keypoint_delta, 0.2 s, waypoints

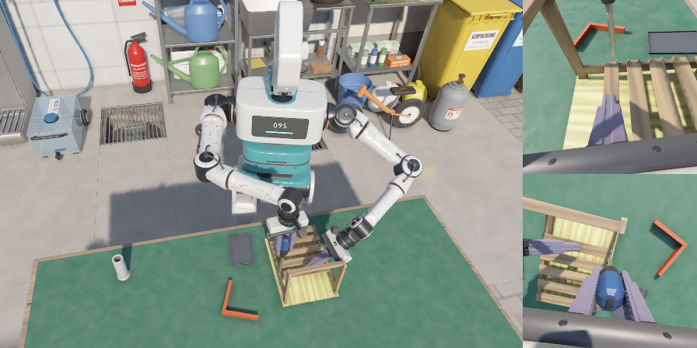R 128 1176 805, 0 100 -1, -95 0 -30, 34. L 230 1323 821, -69 69 -24, -33 0 94, 0. Base. Camera 1395, 3 71 71, 100 -4 0

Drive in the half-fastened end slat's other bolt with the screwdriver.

R500501504466500490531500511 L500502501501502500501502500 B500500500
